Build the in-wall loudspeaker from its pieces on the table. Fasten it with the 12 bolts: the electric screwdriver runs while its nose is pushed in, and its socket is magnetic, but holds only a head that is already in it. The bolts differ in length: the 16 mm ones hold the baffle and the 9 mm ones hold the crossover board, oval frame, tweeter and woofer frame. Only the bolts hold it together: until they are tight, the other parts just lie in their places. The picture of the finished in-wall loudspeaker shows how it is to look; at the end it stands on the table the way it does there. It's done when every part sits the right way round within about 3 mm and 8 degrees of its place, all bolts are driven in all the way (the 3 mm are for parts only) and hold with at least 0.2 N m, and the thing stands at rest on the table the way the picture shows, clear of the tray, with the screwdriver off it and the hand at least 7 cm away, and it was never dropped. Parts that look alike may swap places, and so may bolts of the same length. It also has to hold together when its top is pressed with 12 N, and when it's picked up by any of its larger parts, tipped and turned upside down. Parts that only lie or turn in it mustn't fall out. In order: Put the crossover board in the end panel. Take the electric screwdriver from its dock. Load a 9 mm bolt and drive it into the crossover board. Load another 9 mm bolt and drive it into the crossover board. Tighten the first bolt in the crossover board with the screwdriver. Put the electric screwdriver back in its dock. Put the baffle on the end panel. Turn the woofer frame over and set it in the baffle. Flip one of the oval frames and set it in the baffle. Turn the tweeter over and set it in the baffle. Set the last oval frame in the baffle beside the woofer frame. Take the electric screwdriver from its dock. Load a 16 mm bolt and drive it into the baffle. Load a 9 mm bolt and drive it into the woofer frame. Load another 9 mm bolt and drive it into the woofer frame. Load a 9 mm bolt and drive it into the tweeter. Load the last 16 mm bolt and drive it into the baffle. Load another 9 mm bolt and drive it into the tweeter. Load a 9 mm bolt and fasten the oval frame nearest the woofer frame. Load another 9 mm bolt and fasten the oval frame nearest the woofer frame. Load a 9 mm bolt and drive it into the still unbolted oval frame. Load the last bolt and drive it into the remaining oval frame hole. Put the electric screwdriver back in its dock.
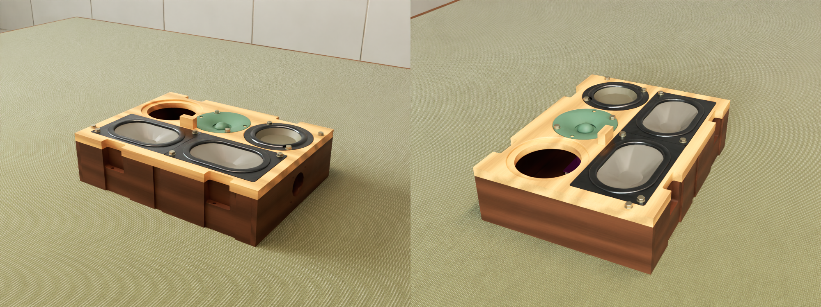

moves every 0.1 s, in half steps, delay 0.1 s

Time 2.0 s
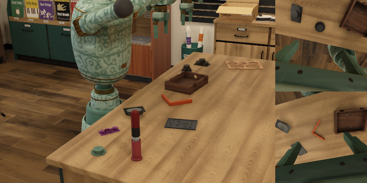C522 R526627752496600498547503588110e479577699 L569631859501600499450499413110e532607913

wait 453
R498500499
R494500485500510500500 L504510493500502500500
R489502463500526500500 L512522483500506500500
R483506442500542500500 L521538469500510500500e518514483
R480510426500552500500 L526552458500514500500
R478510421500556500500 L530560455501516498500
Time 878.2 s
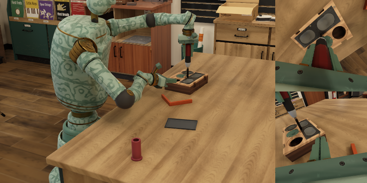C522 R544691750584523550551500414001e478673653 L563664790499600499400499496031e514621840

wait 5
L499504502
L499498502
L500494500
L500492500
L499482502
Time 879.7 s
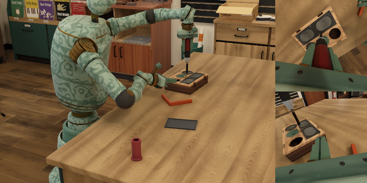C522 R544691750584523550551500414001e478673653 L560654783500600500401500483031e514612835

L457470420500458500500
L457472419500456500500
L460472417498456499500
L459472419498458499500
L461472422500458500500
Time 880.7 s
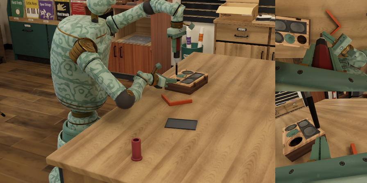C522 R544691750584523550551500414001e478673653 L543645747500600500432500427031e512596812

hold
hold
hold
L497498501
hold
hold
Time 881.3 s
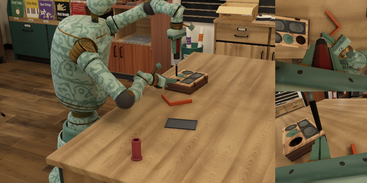C522 R544691750584523550551500414001e478673653 L543646747500600499432500426031e512596812

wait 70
L495504503
L491514503
L491514503
R498498499 L495508503
L497502501
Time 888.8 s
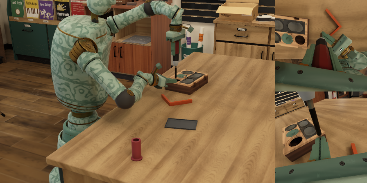C522 R544691750584523550551500414001e478673653 L542648747500600500432500427031e513598813

L500500500
L500500500
hold
L497498501500508500500
L497500501500520500500
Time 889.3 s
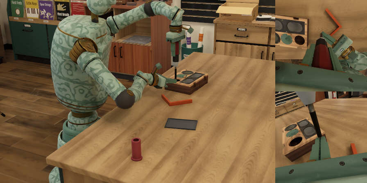C522 R544691750584523550551500414001e478673653 L542649747500600499432500427031e513598813

L500500500500536500500
L501500498500550500500
L500500500500558500500
R497496501 L497498503500558500500
L495496503500556500500
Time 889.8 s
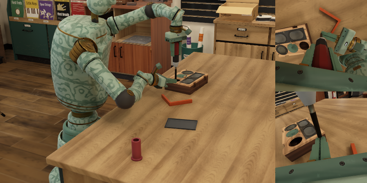C522 R544691750584523550551500414001e478673653 L542650748499600499408499461031e515603814

L496498501500558500500
L496498499500558500500
L497498497500558500500
L499498497500558500500
L500498500500558500500
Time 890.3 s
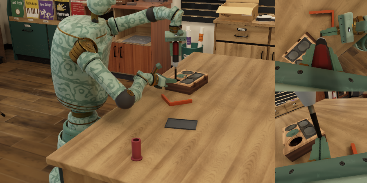C522 R544691750584523550551500414001e478673653 L542650749500600500401500514031e517609814

L499498502500558500500
L499498502500556500500
L497498501500558500500
L497498501500558500500
L497498501500558500500
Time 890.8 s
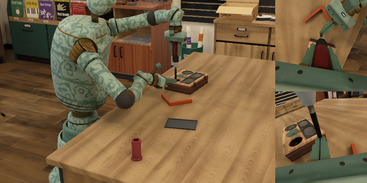C522 R544691750584523550551500414001e478673653 L543650750499600500422499563031e518614814

L498498499500558500500e504528493
L498498499500558500500
L498498499500554500500
L497496501500536500500
L497494501
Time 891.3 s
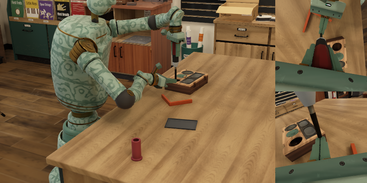C522 R544691750584523550551500414001e478673653 L544650750500600501464499593031e519620812

hold
L498494499
hold
hold
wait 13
R500500500500500500514
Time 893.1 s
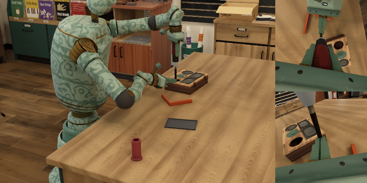C522 R544691750584522550551500414001e478673653 L544650750500600501466499594031e519620812

R500500500500500500508
hold
R497498501
R496498501 L499492502
R491498497 L501478503500496500500
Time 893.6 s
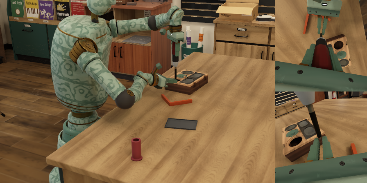C522 R544691750584522550551500414009e478673653 L544649750500600501466499594031e519619812

R485496493 L508476507500484500500
R480492489 L517488512500464500500
R479492487 L525502519500450500500
R478492489 L531508521498444499500
R479494480501502509500 L533510521498444499500
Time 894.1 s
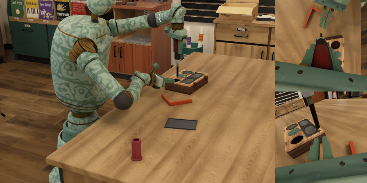C522 R540690747584523550551500414009e475673650 L548647753499600501441499580031e518615814

R481496462501508530500 L531510521500444500500
R480498445500512551500 L531510521502444501500
R476498427499516567500 L531508521501444498500
R472498419498522575500 L530510518501444498500e499502502
R468496413493528578500 L532510519500442500500
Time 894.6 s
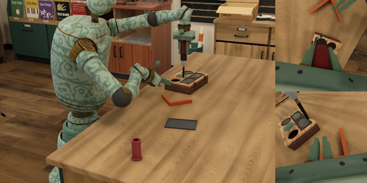C522 R534689736576549544542516410009e475665642 L555651757499600500410499544031e518614815

R466494413489532577500 L528512518500446500500
R466492411486536575500 L525514519500450500500
R464488410482538574500e520408490 L518520515500462500500
R462486410479540571500 L508526507500482500500
R462482410478536560500 L501524503
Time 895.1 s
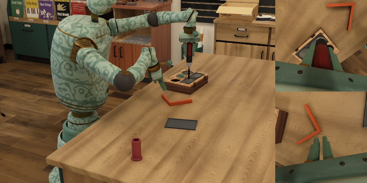C522 R524688713535592520498522402009e479642636 L562656761499600499400499498031e518615815

R466480406483528545500 L500514500
R471478404489516526500 L498502499
R470476400494508513500
R471476398
R472478400
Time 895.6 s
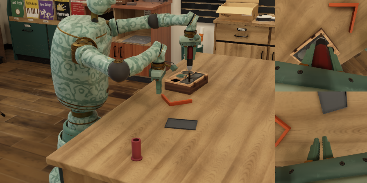C522 R516682688505600504473505404009e472630628 L563660762499600500400499496031e518617816

R474480401
R474478399
R474478399
R475478403
R478482415
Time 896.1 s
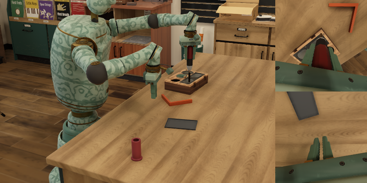C522 R509677661504600503472504404009e451628618 L563660762499600500400499496031e518617816

R483486437
R488492460
R494494479
R497498491
hold
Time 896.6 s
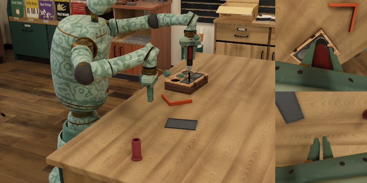C522 R505674646504600503472504404009e441627615 L563660762499600500400499496031e518617816

hold
hold
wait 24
L498498506
L496500511
L496500511
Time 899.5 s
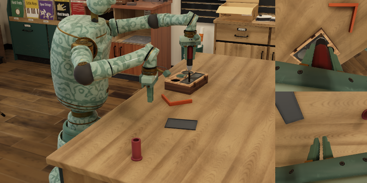C522 R505674645504600503472504404009e441627615 L563660762499600500400499496031e518617816

L498500506
hold
R500498500 L498498499
L498498499
hold
